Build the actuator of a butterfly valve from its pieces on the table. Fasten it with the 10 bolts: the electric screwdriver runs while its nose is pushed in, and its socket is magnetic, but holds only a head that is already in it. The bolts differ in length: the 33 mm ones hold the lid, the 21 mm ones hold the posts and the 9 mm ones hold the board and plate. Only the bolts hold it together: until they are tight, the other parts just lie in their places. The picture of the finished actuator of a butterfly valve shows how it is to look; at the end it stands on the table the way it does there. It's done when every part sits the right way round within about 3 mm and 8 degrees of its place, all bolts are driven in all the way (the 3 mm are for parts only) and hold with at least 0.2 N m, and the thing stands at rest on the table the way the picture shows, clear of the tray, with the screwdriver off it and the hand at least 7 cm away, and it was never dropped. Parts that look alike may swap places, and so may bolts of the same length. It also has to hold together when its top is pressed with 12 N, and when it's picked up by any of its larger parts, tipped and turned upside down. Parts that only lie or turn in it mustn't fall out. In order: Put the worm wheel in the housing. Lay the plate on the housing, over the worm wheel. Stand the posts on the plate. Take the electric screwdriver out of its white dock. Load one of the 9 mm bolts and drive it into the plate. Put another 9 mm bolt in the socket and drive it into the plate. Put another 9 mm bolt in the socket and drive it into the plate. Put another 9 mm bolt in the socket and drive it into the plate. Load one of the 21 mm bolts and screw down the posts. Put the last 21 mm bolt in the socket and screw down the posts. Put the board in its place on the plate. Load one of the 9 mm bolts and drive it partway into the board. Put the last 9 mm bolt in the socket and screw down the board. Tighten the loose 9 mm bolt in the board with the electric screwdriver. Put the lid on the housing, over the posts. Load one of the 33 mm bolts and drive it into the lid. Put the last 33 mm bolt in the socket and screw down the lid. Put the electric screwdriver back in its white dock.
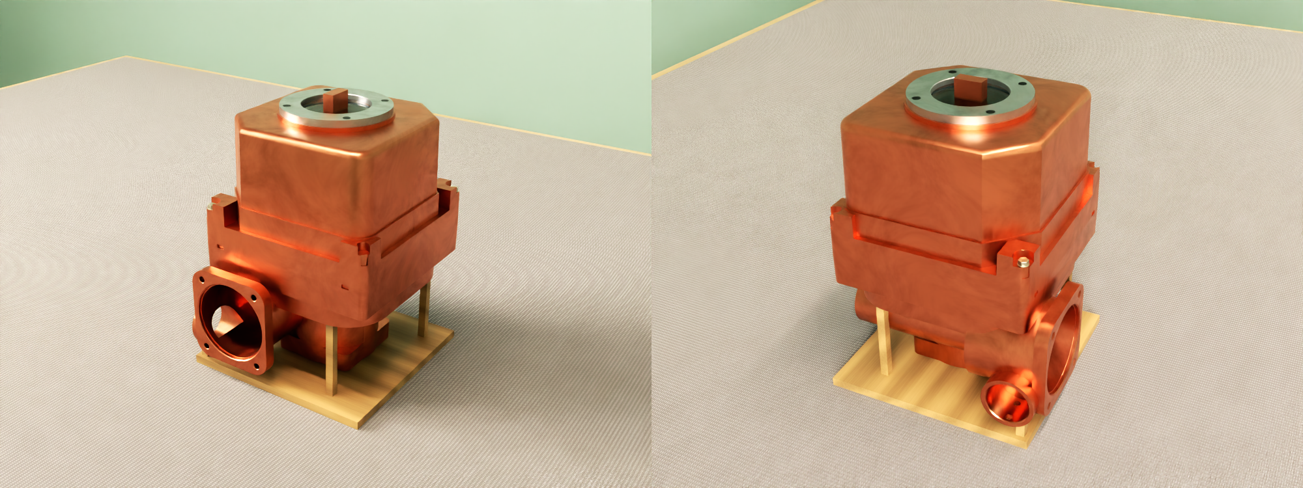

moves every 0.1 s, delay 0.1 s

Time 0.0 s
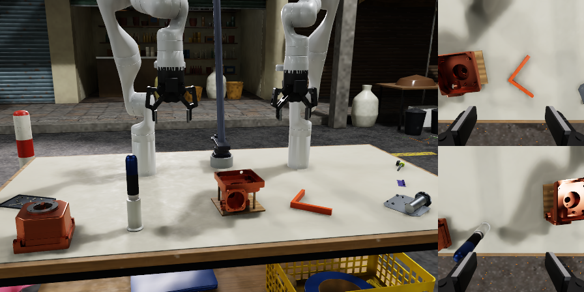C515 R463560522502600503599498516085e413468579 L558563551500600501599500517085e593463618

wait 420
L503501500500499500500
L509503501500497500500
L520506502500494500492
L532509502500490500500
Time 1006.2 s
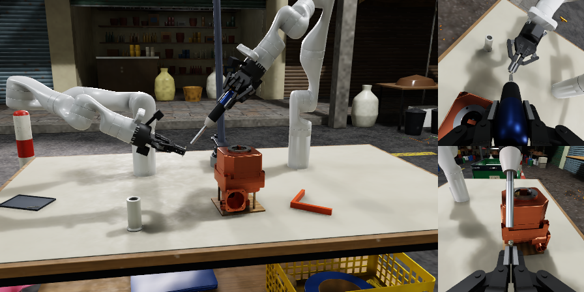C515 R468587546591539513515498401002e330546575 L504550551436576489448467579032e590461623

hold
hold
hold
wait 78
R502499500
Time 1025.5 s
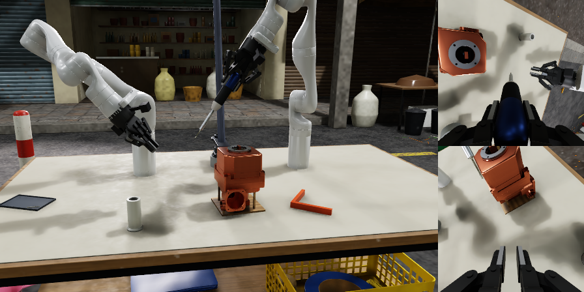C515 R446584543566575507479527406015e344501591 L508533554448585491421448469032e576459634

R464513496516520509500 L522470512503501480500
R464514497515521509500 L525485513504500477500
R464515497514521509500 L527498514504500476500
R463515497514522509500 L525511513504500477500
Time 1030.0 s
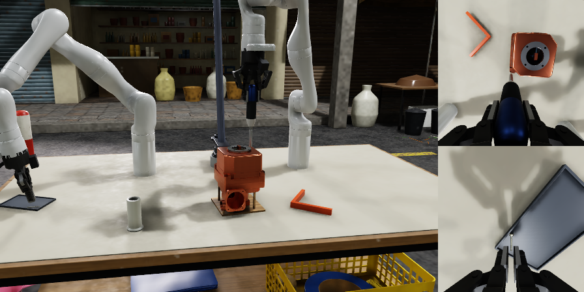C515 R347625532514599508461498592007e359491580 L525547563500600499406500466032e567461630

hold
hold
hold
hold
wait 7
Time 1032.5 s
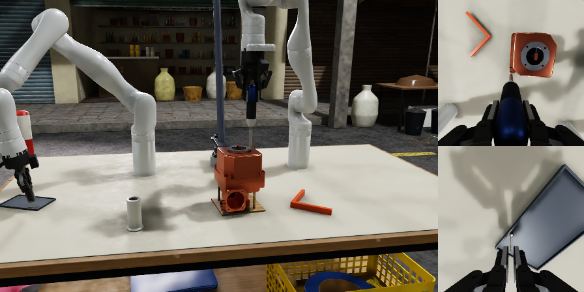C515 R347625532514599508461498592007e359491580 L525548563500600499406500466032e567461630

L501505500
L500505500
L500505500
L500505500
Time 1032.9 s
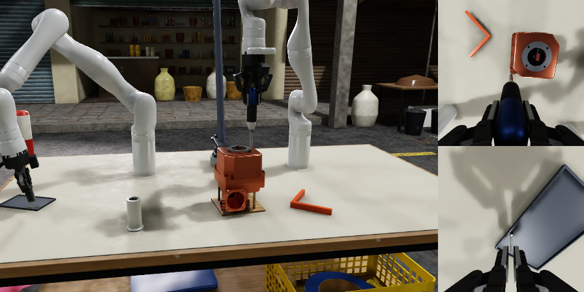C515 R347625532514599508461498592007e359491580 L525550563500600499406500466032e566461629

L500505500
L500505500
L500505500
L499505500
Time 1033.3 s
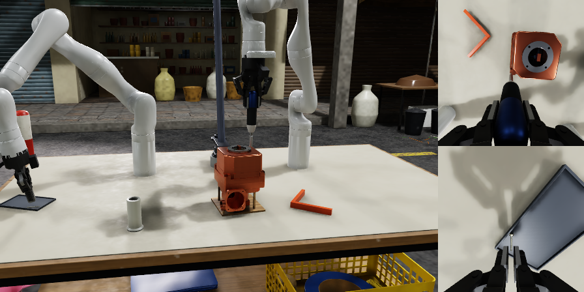C515 R347625532514599508461498592007e359491580 L525553563500600499406500466032e566461629

L499505500
L500505500
L500504500
L500505500
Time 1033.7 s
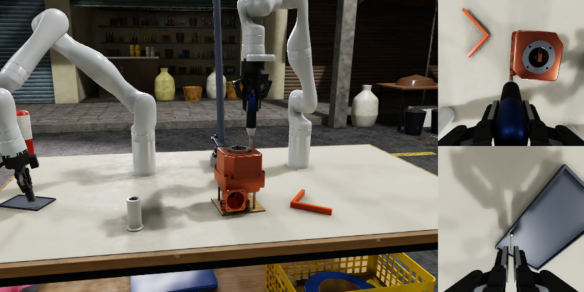C515 R347625532514599508461498592007e359491580 L525556563500600499406500466032e566462629

L500505500
L500505500
L499504500
L499505500
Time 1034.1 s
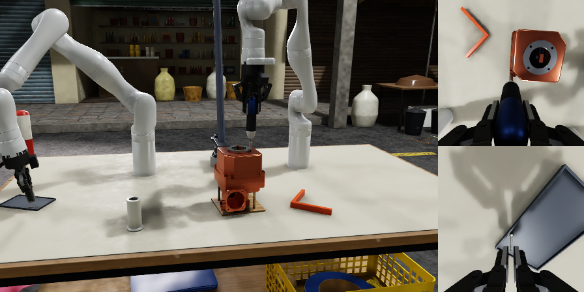C515 R347625532514599508461498592007e359491580 L525558563500600499406500466032e565462628

L500499500
hold
hold
hold
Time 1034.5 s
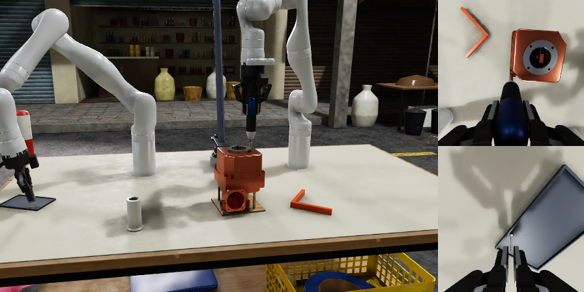C515 R347625532514599508461498592007e359491580 L525558563500600499406500466032e565462628

hold
hold
hold
hold
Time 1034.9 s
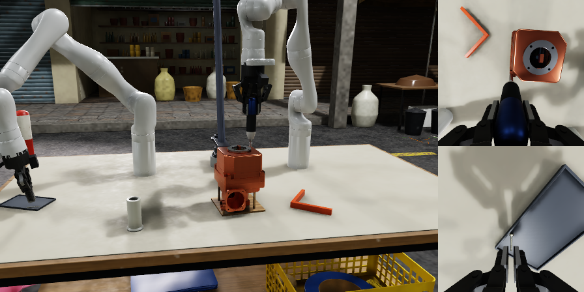C515 R347625532514599508461498592007e359491580 L525558563500600499406500466032e565462628

hold
hold
hold
hold
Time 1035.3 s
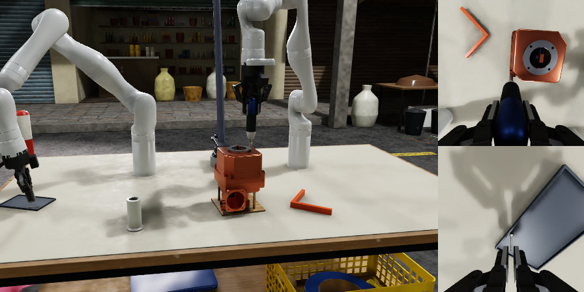C515 R347625532514599508461498592007e359491580 L525558563500600499406500466032e565462628

hold
hold
hold
hold
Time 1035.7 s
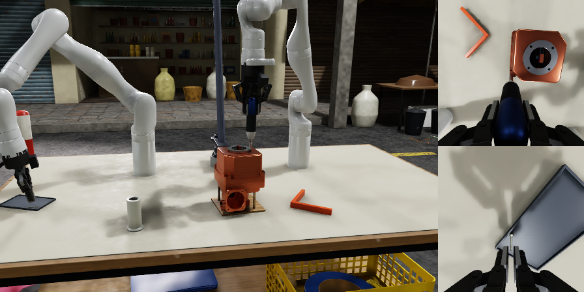C515 R347625532514599508461498592007e359491580 L525558563500600499406500466032e565462628

hold
hold
hold
hold
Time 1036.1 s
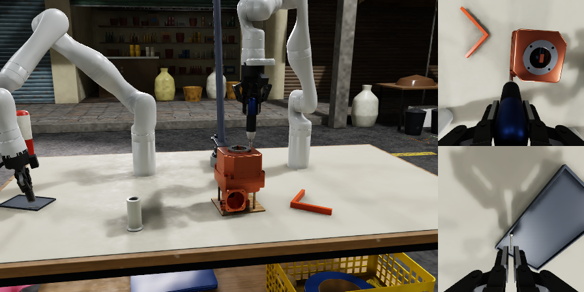C515 R347625532514599508461498592007e359491580 L525558563500600499406500466032e565462628

hold
hold
hold
hold
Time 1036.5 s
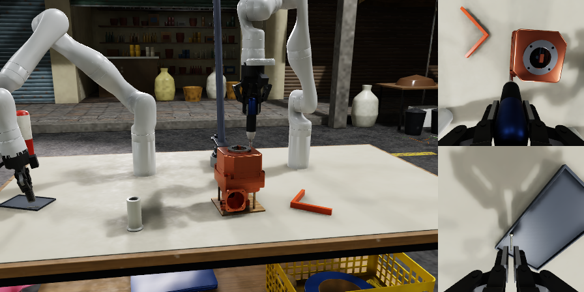C515 R347625532514599508461498592007e359491580 L525558563500600499406500466032e565462628

hold
hold
hold
hold
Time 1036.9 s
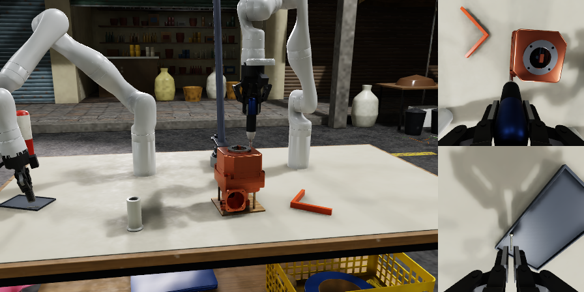C515 R347625532514599508461498592007e359491580 L525558563500600499406500466032e565462628

hold
hold
hold
hold
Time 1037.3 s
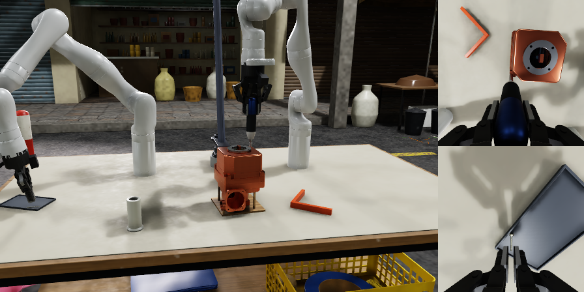C515 R347625532514599508461498592007e359491580 L525558563500600499406500466032e565462628

hold
hold
hold
hold
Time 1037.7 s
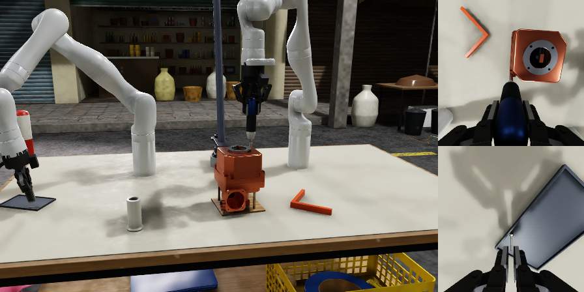C515 R347625532514599508461498592007e359491580 L525558563500600499406500466032e565462628

hold
hold
hold
hold
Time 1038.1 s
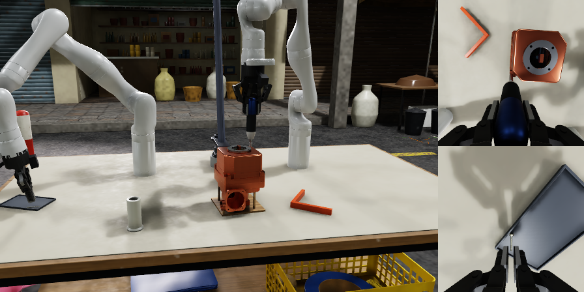C515 R347625532514599508461498592007e359491580 L525558563500600499406500466032e565462628

hold
hold
hold
hold
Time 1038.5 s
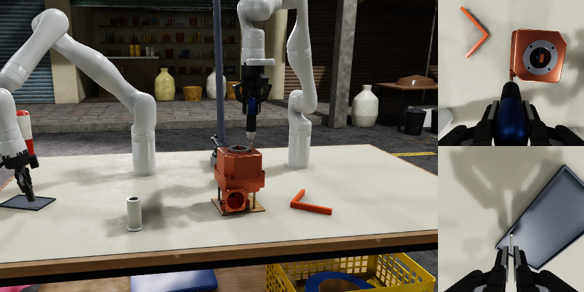C515 R347625532514599508461498592007e359491580 L525558563500600499406500466032e565462628

hold
hold
hold
hold
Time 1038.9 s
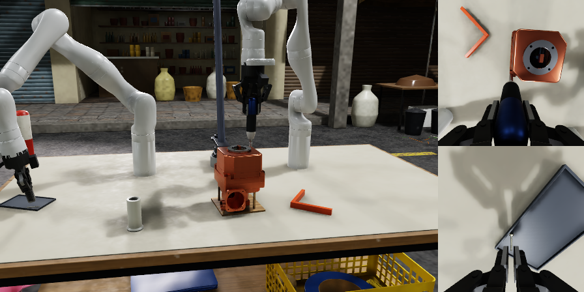C515 R347625532514599508461498592007e359491580 L525558563500600499406500466032e565462628

hold
hold
hold
hold
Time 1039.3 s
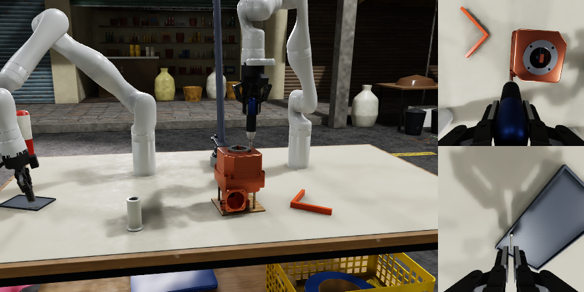C515 R347625532514599508461498592007e359491580 L525558563500600499406500466032e565462628

hold
hold
hold
hold
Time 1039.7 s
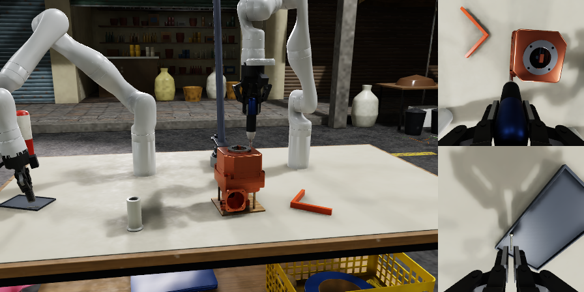C515 R347625532514599508461498592007e359491580 L525558563500600499406500466032e565462628

hold
hold
hold
hold
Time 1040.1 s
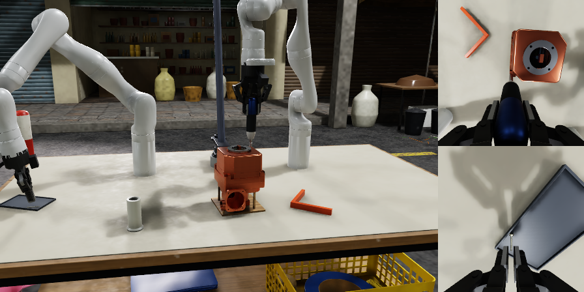C515 R347625532514599508461498592007e359491580 L525558563500600499406500466032e565462628

hold
hold
hold
hold
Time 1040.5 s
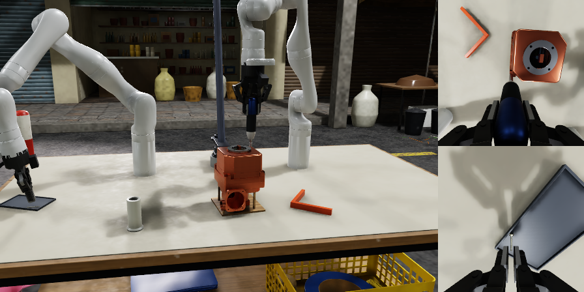C515 R347625532514599508461498592007e359491580 L525558563500600499406500466032e565462628

hold
hold
hold
hold
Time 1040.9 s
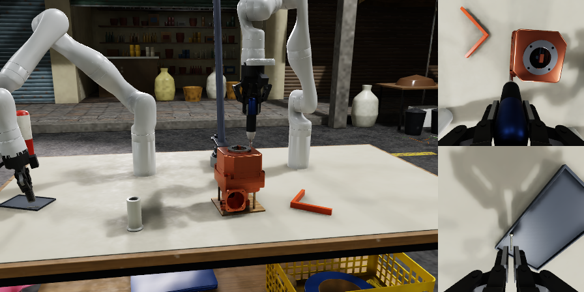C515 R347625532514599508461498592007e359491580 L525558563500600499406500466032e565462628

hold
hold
hold
hold
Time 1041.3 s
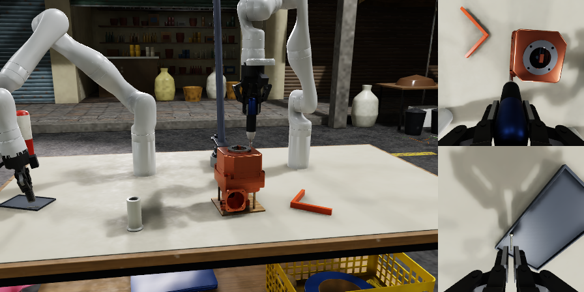C515 R347625532514599508461498592007e359491580 L525558563500600499406500466032e565462628

hold
hold
hold
hold
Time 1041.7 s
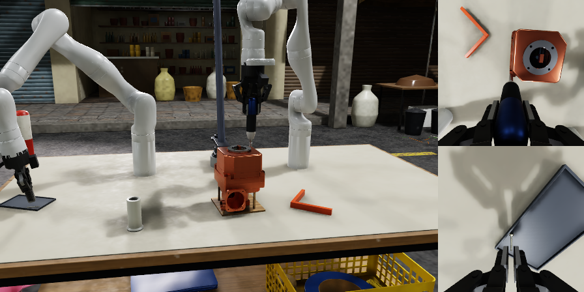C515 R347625532514599508461498592007e359491580 L525558563500600499406500466032e565462628

hold
hold
hold
hold
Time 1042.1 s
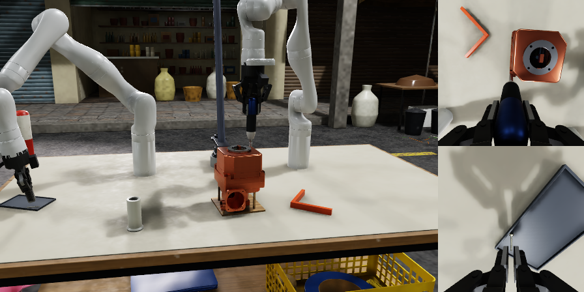C515 R347625532514599508461498592007e359491580 L525558563500600499406500466032e565462628

hold
hold
hold
hold
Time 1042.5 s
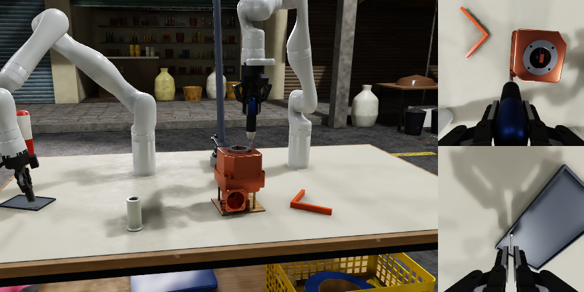C515 R347625532514599508461498592007e359491580 L525558563500600499406500466032e565462628

hold
hold
hold
hold
